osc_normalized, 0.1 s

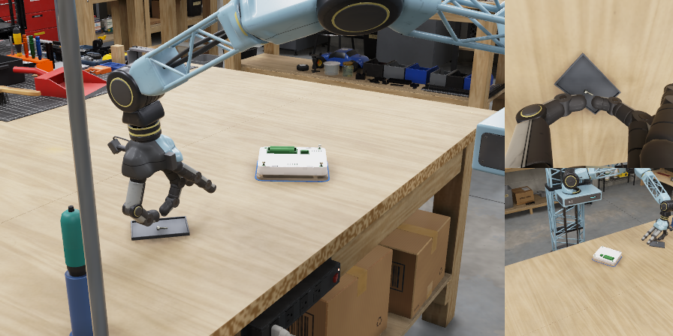R 709 439 34, 0 -13 -99, 3 -99 13, 7, tips 0 -16 158, 30 125 157, 0 14 160, -30 125 157. Camera -187 1253 602, 59 -72 -36, -78 -63 -1

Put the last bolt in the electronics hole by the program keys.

[-0.004, -0.005, 0.004, 0.016, 0.010, 0.237, 0.91, 0.000, 0.000, 0.000, 0.000, 0.000, 0.000, 0.000, 0.000, 0.000, 0.000, 0.000, 0.000]
